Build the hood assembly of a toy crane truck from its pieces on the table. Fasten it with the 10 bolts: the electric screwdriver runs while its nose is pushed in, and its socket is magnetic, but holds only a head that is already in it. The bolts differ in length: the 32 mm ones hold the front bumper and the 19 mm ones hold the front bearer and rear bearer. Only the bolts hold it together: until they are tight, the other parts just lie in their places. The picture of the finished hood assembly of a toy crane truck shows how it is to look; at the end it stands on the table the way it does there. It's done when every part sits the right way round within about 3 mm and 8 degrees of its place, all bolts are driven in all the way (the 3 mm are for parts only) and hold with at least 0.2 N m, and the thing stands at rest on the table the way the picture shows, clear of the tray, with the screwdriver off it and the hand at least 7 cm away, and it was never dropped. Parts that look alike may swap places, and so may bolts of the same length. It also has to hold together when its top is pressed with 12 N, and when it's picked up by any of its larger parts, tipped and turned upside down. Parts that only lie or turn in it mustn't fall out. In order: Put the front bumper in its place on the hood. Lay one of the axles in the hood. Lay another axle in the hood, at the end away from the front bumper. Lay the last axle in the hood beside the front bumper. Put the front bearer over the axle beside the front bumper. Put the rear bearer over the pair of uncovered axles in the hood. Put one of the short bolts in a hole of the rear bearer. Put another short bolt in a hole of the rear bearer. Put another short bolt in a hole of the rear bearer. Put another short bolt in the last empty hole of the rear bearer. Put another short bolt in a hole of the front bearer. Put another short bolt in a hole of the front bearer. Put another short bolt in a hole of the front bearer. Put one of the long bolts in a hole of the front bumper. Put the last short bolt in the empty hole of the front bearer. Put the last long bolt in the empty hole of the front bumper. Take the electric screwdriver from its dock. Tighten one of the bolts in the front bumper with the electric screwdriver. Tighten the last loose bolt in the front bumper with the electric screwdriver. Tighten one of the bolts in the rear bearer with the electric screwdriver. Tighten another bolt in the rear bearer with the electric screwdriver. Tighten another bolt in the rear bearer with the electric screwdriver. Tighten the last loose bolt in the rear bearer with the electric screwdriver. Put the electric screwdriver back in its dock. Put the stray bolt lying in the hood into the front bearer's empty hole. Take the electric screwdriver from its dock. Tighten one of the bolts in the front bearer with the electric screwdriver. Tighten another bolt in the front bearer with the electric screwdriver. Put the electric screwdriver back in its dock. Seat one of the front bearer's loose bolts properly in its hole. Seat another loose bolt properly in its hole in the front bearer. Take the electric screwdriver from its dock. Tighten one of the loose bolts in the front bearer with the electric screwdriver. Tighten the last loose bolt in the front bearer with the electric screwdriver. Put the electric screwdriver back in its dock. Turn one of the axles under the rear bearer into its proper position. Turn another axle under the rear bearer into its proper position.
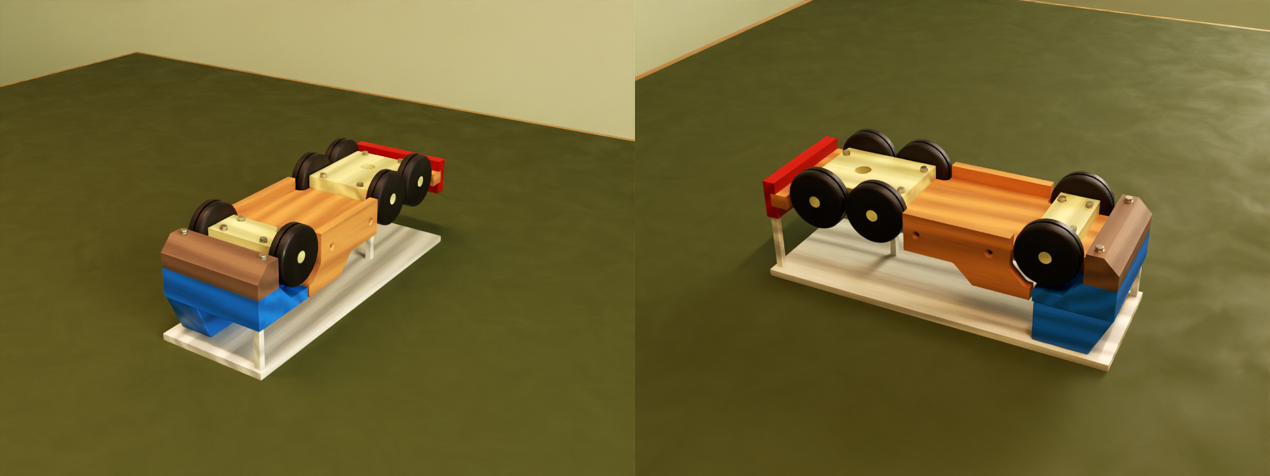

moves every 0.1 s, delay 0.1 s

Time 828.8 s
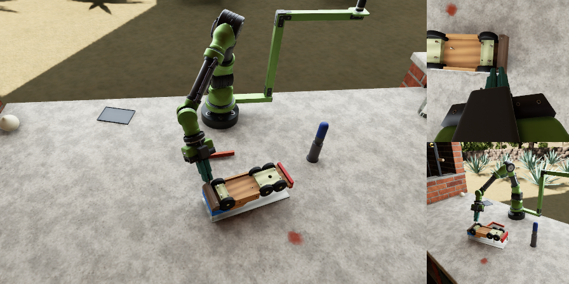C545 R498703405529584454417498445006e515606483

hold
hold
hold
hold
hold
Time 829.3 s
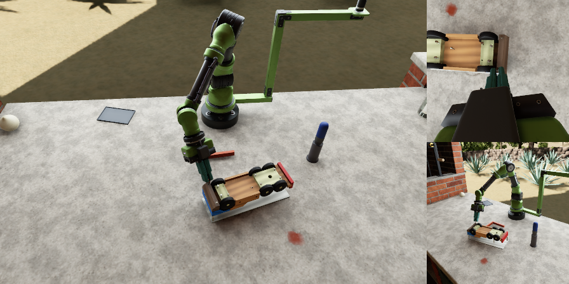C545 R498703405529584454417498445006e515606483

hold
hold
hold
hold
hold
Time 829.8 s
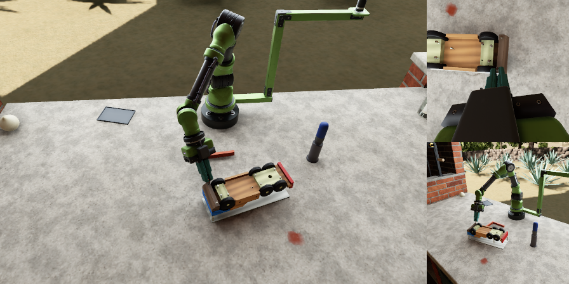C545 R498703405529584454417498445006e515606483

hold
hold
hold
hold
hold
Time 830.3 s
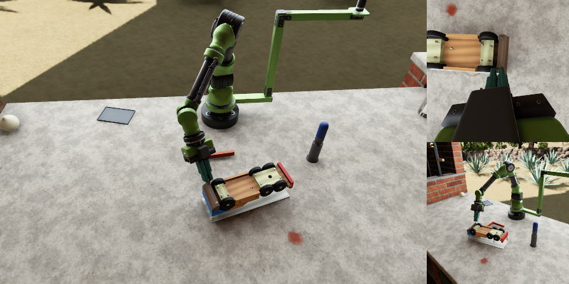C545 R498703405529584454417498445006e515606483

hold
hold
hold
hold
hold
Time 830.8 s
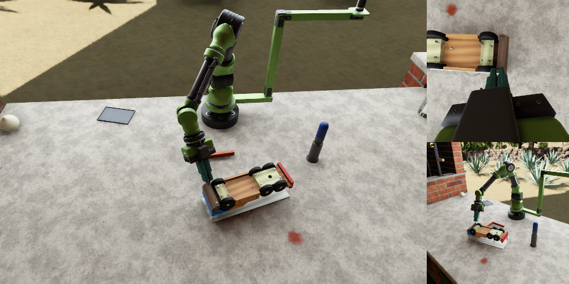C545 R498703405529584454417498445006e515606483

hold
hold
hold
hold
hold
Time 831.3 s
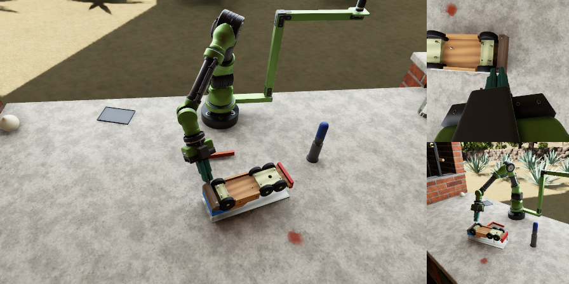C545 R498703405529584454417498445006e515606483

hold
hold
hold
hold
hold
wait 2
